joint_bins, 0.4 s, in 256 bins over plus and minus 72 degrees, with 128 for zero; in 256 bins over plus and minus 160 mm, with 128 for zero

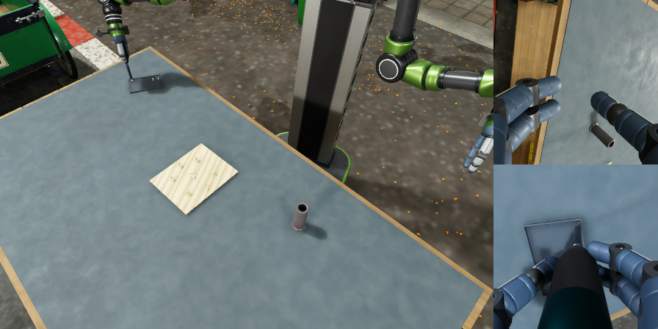R joints 78 45 36 37 -100 62, 272 -787 127, 2 0 -100, -77 -64 -2, 21, tips 0 -21 145, 12 17 146, -12 18 146. L joints 68 1 112 70 -86 114, 401 540 258, 54 -8 -84, 82 -16 55, 26, tips 0 22 146, 12 -21 147, -12 -21 147. Torso joints 698. Base. Camera 1194 251 992, -56 -28 -78, -44 90 0

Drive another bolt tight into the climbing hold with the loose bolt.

136 103 169 144 130 136 14 128 128 128 128 128 128 128 128 128 128 128 128 128 128 128 52 128 128 128 128 128 128 128 128 128 128 128 128 128
